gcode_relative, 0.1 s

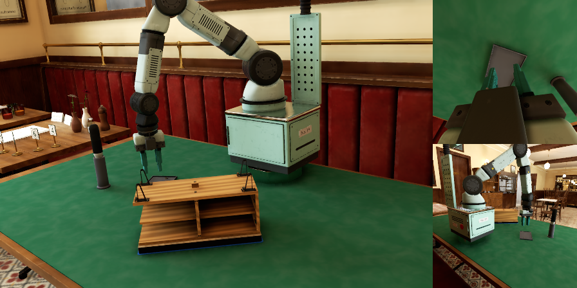R 339 -250 84, -1 -1 -100, 86 -52 0, 36. Camera 1178 846 573, -69 -66 -30, -67 74 -8

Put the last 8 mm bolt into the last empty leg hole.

G91 G1 X-18.9 Y-9.1 Z-9.1 A0.0 B-0.2 C-2.2 S35.8
